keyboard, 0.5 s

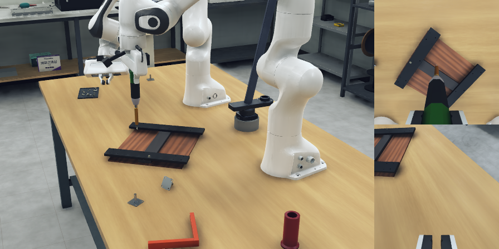R -367 658 2061, -2 71 -71, -99 9 12, 10. L -189 506 1623, -2 100 0, -38 -1 93, 30. Camera 789, 0 39 92, 100 1 0

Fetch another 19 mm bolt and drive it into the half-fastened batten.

R> a40 f21 w109 i18 e13 l6 L> d25 f43 s56 x29
